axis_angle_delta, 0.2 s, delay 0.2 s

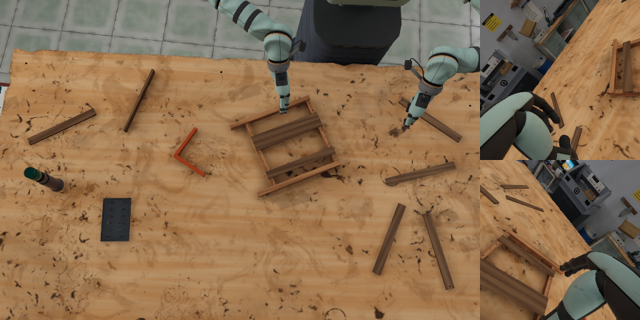R 453 -281 231, 0 0 -100, 99 17 0, 81, tips 13 -10 103, 18 89 104, 3 90 105. L 507 101 244, 1 0 -100, -97 25 -1, 11, tips 14 -23 89, 15 -56 89, 5 -36 61. Base. Camera 984 -394 1466, -25 -1 -97, -5 100 1

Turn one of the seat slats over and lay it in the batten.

right position: 0.0 0.0 0.0; rotation: -0.55 -0.41 -0.73 0.1; thumb: 0.0 0.0 0.0; index: 0.0 0.0 0.0; middle: 0.0 0.0 0.0
left position: -2.1 7.1 -6.9; rotation: 0.00 0.03 -1.00 6.7; gripper: 2.2; thumb: -0.1 0.7 0.1; index: -0.1 -0.7 0.2; middle: 0.0 0.0 0.1
base: 0.0 0.0 0.0
